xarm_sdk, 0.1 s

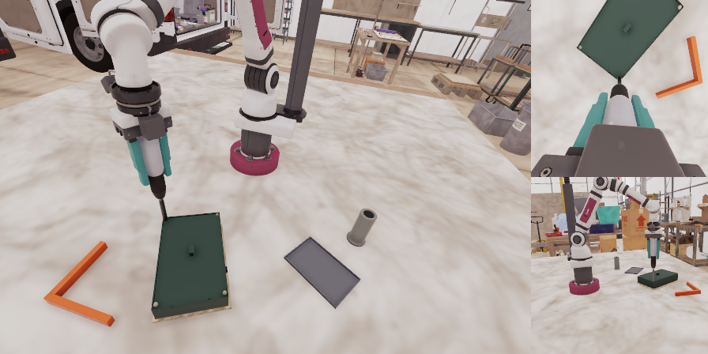R 372 -111 945, -1 -1 -100, 87 -50 0, 34. Camera 697 155 1258, -78 -12 -62, -23 97 10
arm.set_servo_cartesian([371.8, -111.1, 945.1, -179.8, 0.5, 60.0])
arm.set_gripper_position(363)

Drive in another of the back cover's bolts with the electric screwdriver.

arm.set_servo_cartesian([372.7, -110.1, 940.3, -180.0, -0.6, 60.0])
arm.set_gripper_position(0)
